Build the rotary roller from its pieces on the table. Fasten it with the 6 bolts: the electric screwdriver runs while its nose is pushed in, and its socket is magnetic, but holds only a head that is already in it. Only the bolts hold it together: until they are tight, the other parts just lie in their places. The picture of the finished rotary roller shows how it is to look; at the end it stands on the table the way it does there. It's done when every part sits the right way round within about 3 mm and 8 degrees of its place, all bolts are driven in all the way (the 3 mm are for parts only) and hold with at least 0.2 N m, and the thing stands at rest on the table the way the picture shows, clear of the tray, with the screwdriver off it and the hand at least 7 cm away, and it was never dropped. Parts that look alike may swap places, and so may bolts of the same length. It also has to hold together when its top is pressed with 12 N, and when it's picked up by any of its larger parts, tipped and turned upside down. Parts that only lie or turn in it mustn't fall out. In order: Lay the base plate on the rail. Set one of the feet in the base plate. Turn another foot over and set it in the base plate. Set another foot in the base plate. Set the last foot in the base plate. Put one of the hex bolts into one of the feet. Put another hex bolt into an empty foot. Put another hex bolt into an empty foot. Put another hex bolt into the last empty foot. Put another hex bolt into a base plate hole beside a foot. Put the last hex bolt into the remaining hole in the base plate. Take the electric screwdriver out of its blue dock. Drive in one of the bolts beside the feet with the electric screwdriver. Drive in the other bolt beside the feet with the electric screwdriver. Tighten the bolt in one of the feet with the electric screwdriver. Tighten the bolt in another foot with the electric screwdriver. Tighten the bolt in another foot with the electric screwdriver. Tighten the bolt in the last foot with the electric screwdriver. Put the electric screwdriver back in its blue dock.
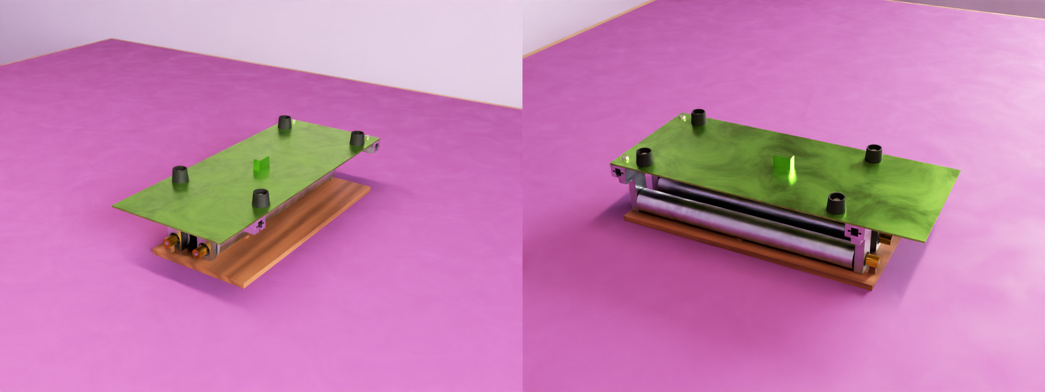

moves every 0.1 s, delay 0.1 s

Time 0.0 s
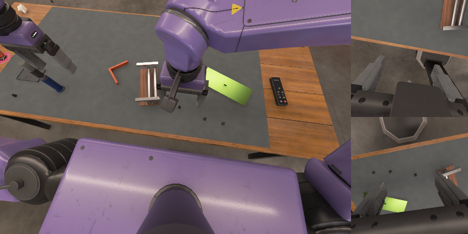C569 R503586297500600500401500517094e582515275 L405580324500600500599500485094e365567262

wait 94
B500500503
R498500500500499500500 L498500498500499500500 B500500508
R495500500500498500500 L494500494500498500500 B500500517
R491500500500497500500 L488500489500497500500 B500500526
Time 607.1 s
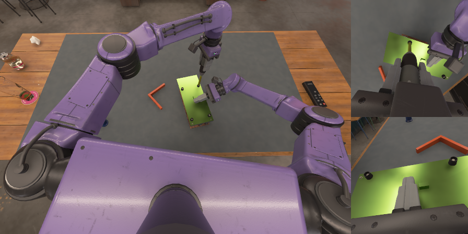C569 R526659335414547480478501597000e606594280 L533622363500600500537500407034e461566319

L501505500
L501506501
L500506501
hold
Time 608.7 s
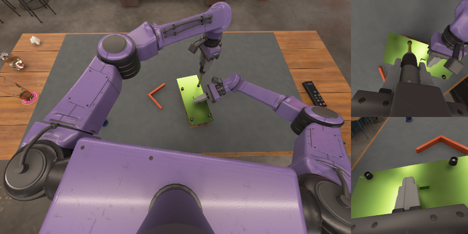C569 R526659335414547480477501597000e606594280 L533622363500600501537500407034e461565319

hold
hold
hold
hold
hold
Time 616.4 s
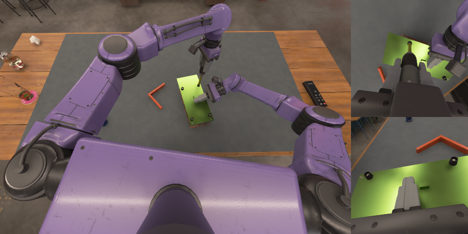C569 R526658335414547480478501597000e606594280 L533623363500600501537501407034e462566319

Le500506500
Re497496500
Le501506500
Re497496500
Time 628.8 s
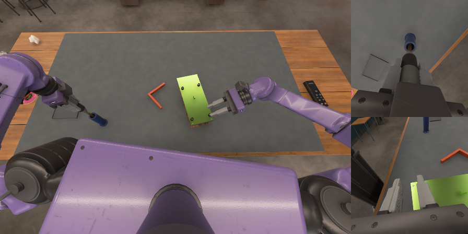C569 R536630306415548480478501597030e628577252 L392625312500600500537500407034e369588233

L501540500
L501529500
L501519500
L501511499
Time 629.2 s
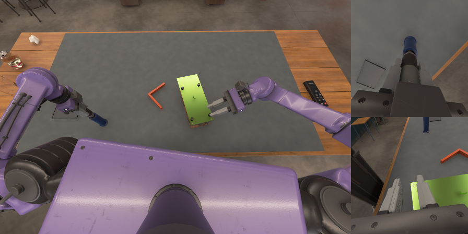C569 R536630306415548480478501597030e628577252 L393637312500600500537500407034e372593231

hold
hold
L500501500
hold
hold
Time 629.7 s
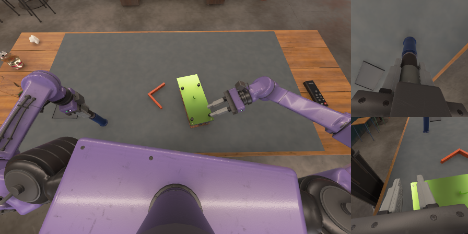C569 R536630306415548480478501597030e628577252 L393639311500600500537500407034e372594231

hold
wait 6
L500501500500500500527
hold
hold
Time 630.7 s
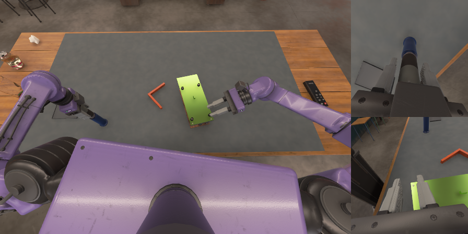C569 R536630306415548480478501597030e628577252 L393640311500600500537500407060e372594231

hold
L500497500
L500491500
L500482500
L501471500
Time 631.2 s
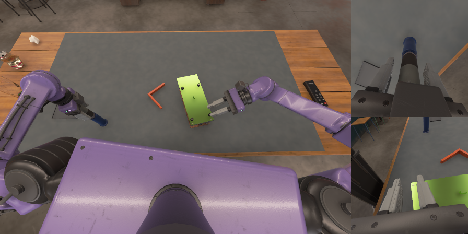C569 R536630306415548480478501597030e628577252 L393638311500600501537501407061e372594231

L501461500
L502453500
L501451500e491481510
L500451500
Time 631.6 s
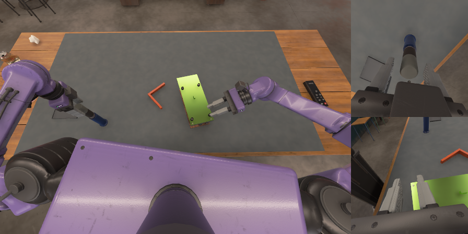C569 R536630306415548480478501597030e628577252 L393627311500600501537501407061e370589232

L499458500
L499466500
L500477500
hold
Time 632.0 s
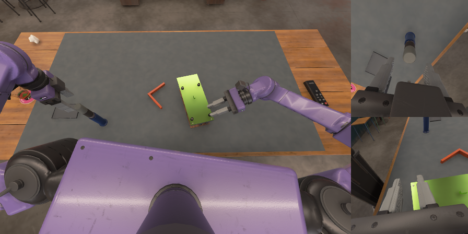C569 R536630306415548480478501597030e628577252 L393613311500600501537501407061e368583234

hold
hold
hold
hold
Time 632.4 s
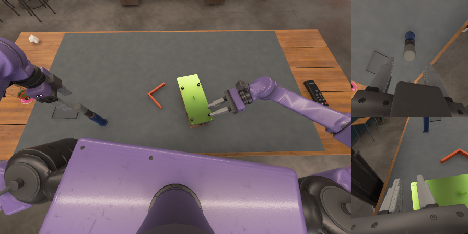C569 R536630306415548480478501597030e628577252 L393611311500600500537501407061e367581235

hold
hold
hold
hold
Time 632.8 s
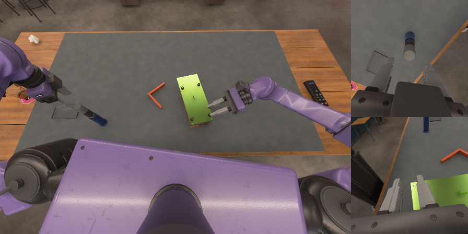C569 R536630306415548480478501597030e628577252 L393611311500600500537501407061e367581235

hold
hold
hold
hold
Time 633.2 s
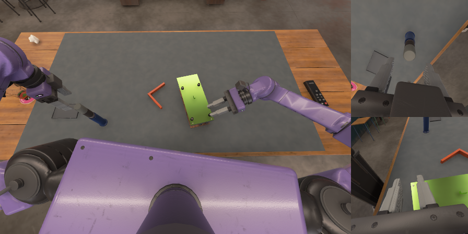C569 R536630306415548480478501597030e628577252 L393611311500600500537501407061e367581235

done
